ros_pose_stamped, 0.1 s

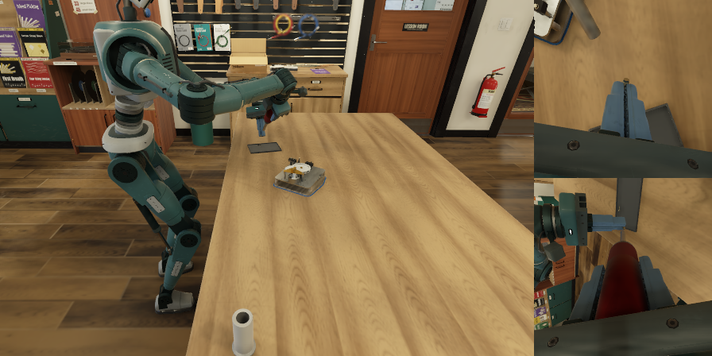R 476 -191 254, 0 72 -69, 29 -66 -69, 36. L 480 -29 110, -1 -48 -88, -80 53 -28, 2. Base. Camera 204 -1240 605, 21 84 -50, 97 -23 1
right_pose: {position: {x: 0.4764, y: -0.1910, z: 0.2544}, orientation: {x: -0.910, y: -0.137, z: -0.057, w: 0.388}}
right_gripper: {position: 0.0356}
left_pose: {position: {x: 0.4796, y: -0.0286, z: 0.1100}, orientation: {x: 0.434, y: -0.866, z: 0.219, w: 0.113}}
left_gripper: {position: 0.0017}
base: {forward: 0.0000, left: 0.0000, turn_left: 0.000}

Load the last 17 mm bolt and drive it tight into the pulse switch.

right_pose: {position: {x: 0.4763, y: -0.1911, z: 0.2557}, orientation: {x: -0.909, y: -0.137, z: -0.057, w: 0.389}}
right_gripper: {position: 0.0003}
left_pose: {position: {x: 0.4796, y: -0.0404, z: 0.1205}, orientation: {x: 0.551, y: -0.783, z: 0.234, w: 0.171}}
left_gripper: {position: 0.0000}
base: {forward: 0.0000, left: 0.0001, turn_left: 0.000}
